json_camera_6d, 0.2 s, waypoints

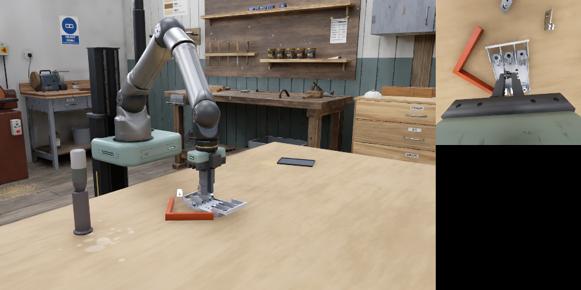R -32 131 1135, 0 98 22, 72 -15 68, 14. Base. Camera 430, 0 -98 -22
{"arm": {"position": [-0.032, 0.131, 1.135], "rotation": [-0.698, -0.154, 0.700, 0.716, -0.153, 0.681], "gripper": 0.014}, "base": [0.000, 0.000, 0.000]}

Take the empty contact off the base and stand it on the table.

{"arm": {"position": [-0.032, 0.129, 1.135], "rotation": [-0.697, -0.155, 0.700, 0.717, -0.153, 0.680], "gripper": 0.011}, "base": [0.000, 0.000, 0.000]}
